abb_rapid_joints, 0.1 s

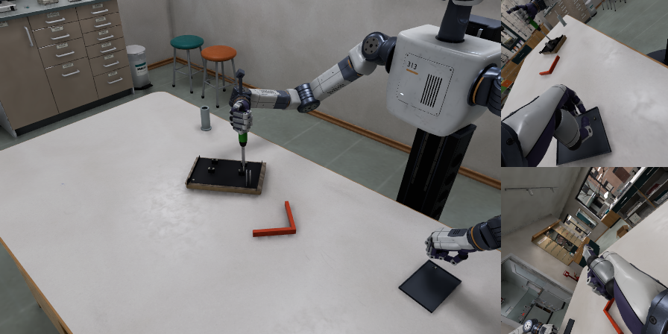R joints 24 39 -4 85 123 -61 19, 584 -246 276, -13 99 5, 99 13 3, 0, tips 54 100 78, 22 35 62, 5 29 63, -11 30 68, -28 41 75. L joints 76 85 -105 112 117 -44 -72, 382 329 47, 0 0 -100, -21 98 0, 1, tips 18 -35 106, 18 -58 108, 7 -43 74, -10 -40 66, -21 -39 60. Torso joints 663. Base. Camera 1198 598 856, -46 -66 -59, -82 57 0
T_ROB_R: MoveAbsJ [23.8,38.5,-3.5,84.8,122.6,-61.3,18.6], vmax, fine, tool0;
T_ROB_R: g_MoveTo 0.0;
T_ROB_R: Set_thumb [54.1,100.4,77.8];
T_ROB_R: Set_index [22.2,34.7,61.6];
T_ROB_R: Set_middle [5.4,28.9,62.5];
T_ROB_R: Set_ring [-10.7,30.0,68.1];
T_ROB_R: Set_little [-28.0,40.8,74.7];
T_ROB_L: MoveAbsJ [75.7,84.7,-104.5,111.9,116.5,-44.3,-71.5], vmax, fine, tool0;
T_ROB_L: g_MoveTo 0.5;
T_ROB_L: Set_thumb [17.7,-35.2,106.3];
T_ROB_L: Set_index [18.3,-58.4,107.5];
T_ROB_L: Set_middle [6.6,-43.1,74.5];
T_ROB_L: Set_ring [-9.7,-40.2,65.7];
T_ROB_L: Set_little [-21.1,-39.3,59.7];
Set_torso [662.6];
Set_base [0.0,0.0,0.0];

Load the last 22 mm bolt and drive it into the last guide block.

T_ROB_R: MoveAbsJ [23.6,38.6,-3.5,85.0,122.5,-61.2,18.4], vmax, fine, tool0;
T_ROB_R: Set_index [22.5,35.5,60.7];
T_ROB_R: Set_middle [5.5,32.0,58.7];
T_ROB_R: Set_ring [-10.9,32.2,64.2];
T_ROB_R: Set_little [-28.0,40.9,72.7];
T_ROB_L: MoveAbsJ [75.7,84.7,-104.5,111.9,116.6,-44.3,-71.6], vmax, fine, tool0;
T_ROB_L: g_MoveTo 0.0;
T_ROB_L: Set_thumb [17.5,-35.0,105.8];
T_ROB_L: Set_index [17.9,-58.4,107.6];
T_ROB_L: Set_middle [6.6,-43.1,74.6];
T_ROB_L: Set_ring [-9.7,-40.1,65.6];
T_ROB_L: Set_little [-21.0,-39.3,59.7];
Set_base [0.0,-0.2,0.0];
